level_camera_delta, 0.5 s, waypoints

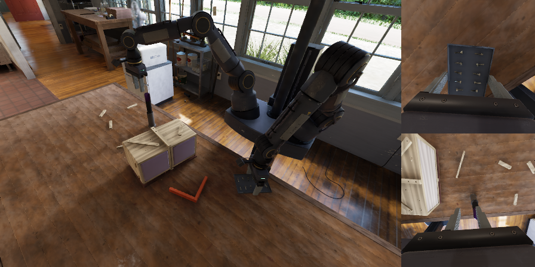R -291 432 840, 0 100 0, -76 0 65, 36. L 259 665 457, 0 100 0, -6 0 100, 96. Base. Camera 725, 3 65 76, 100 -5 0

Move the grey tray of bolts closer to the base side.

R500500500 L453499573500569501490 B500500500
